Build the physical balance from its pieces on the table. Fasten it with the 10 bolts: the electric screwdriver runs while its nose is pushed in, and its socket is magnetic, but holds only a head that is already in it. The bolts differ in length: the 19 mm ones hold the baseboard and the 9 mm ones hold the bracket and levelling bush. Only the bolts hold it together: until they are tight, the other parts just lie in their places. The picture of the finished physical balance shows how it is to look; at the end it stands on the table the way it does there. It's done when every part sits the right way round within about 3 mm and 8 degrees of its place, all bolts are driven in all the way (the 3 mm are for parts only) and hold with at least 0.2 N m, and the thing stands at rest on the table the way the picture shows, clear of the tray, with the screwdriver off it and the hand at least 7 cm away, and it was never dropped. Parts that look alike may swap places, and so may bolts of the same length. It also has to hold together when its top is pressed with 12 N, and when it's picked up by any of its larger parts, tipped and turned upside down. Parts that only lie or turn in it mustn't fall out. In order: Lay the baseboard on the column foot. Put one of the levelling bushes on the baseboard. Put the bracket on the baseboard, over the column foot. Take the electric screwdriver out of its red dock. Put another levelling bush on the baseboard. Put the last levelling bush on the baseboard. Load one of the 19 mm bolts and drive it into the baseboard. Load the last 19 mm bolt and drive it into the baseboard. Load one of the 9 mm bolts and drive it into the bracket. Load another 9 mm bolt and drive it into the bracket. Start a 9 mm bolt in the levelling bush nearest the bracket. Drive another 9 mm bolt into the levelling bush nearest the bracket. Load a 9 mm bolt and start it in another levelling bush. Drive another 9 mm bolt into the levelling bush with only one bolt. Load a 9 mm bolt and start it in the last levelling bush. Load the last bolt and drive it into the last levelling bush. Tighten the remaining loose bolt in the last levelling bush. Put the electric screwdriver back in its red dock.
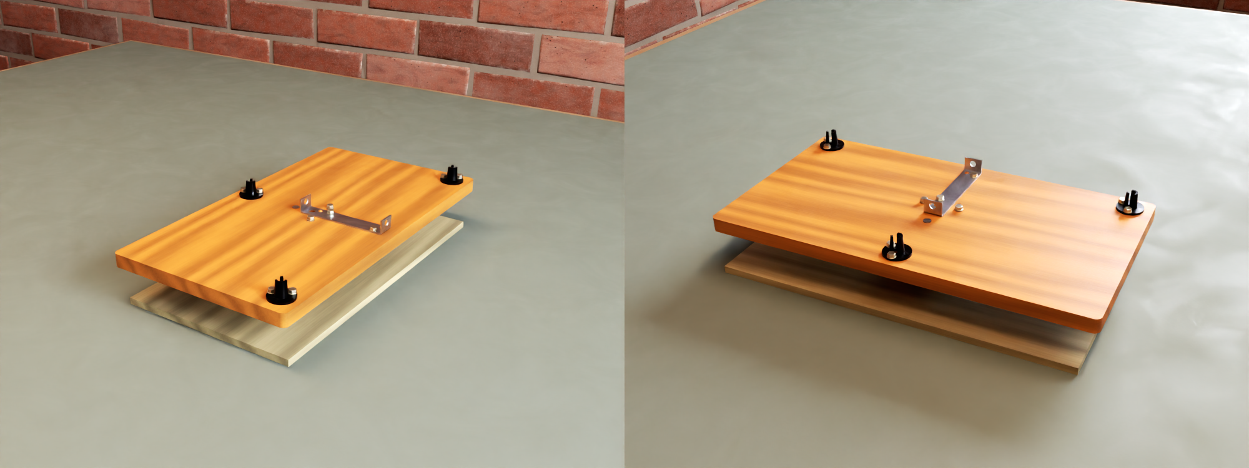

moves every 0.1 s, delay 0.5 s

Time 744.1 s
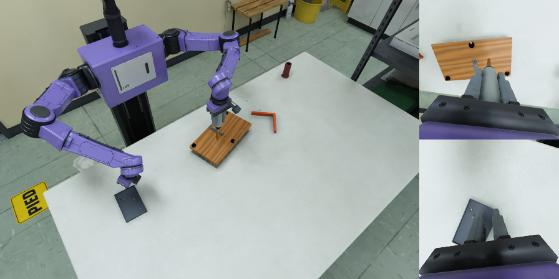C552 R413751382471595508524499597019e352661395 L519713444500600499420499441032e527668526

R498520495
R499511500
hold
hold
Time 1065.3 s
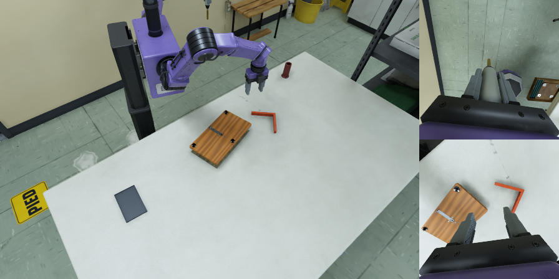C552 R562716493498600500594502533060e502621449 L503702702503600501554499416032e431672666

R495498494501501500500 L500497496500501499500 B500500491
R494499489500503500500 L510497493500502500500 B499500479
R495501482500504500500e495508477 L523498488500504500500 B500500467
R496502477500505500500e503546435 L533499484500505501500 B500500458
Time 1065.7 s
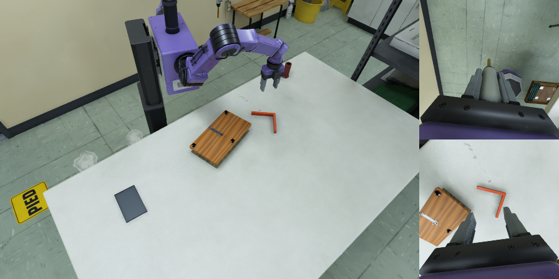C552 R576716498498600499594502534060e514621454 L517702706502600500554499416032e443672670

R494502475501506500500e505574416 L533499482501505500500 B500500449
R492498473497505498500e502575431 L528497480501505500500 B500500441
R494488476490501495500e499541468 L524496479501505499500 B500500434
R499481494490497494500e499513491 L520498483500505499500 B500500428
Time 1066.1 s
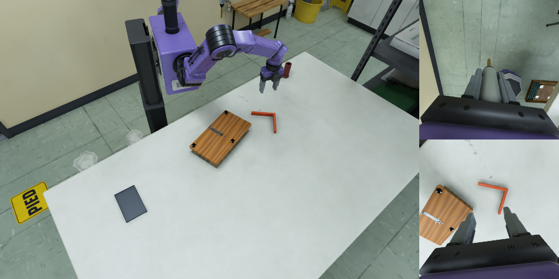C552 R571715488498600499597502526060e510621448 L529701701503600500547498412032e455671670

R503480509493495494500 L518501487500504500500 B500500423
R503485516498494495500 L515501488500503500500 B500500420
R501490512500495497500e501498501 L511499486500502500500 B500500418
R500494505501497498500 L506497488500502499500 B500500417
